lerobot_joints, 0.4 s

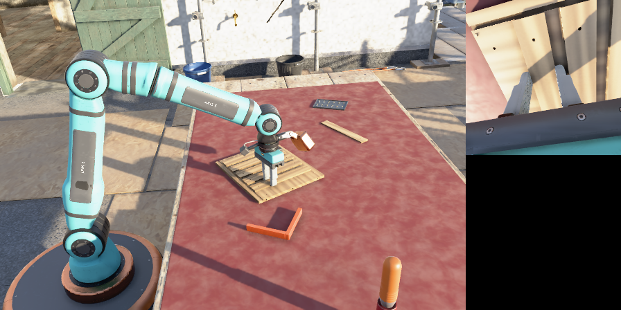R joints -5 10 107 0 63 -23, 717 58 25, 0 -2 -100, -49 87 -1, 33. Base. Camera 651 -1176 832, -4 87 -49, 100 0 -8
{"j1.pos": -5.2, "j2.pos": 9.9, "j3.pos": 106.8, "j4.pos": -0.4, "j5.pos": 63.3, "j6.pos": -23.4, "grip.pos": 30, "forward.pos": 0.0, "left.pos": 0.0, "turn_left.pos": 0.0}

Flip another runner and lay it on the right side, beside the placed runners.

{"j1.pos": -5.2, "j2.pos": 9.9, "j3.pos": 106.9, "j4.pos": -0.4, "j5.pos": 63.4, "j6.pos": -23.5, "grip.pos": 25, "forward.pos": 0.0, "left.pos": -0.1, "turn_left.pos": 0.0}
